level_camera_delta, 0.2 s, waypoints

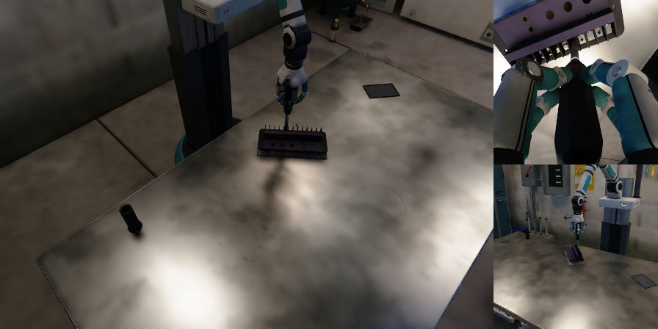R 147 762 954, -1 100 2, -19 -2 98, 26, tips 0 -20 145, 20 -6 145, 12 18 146, -13 18 146, -21 -6 145. Base. Camera 973, -1 76 65, 100 1 0

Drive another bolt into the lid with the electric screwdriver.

R500503501500500500485t497523486i469507478m469470464r526465463l536519468 B500500500
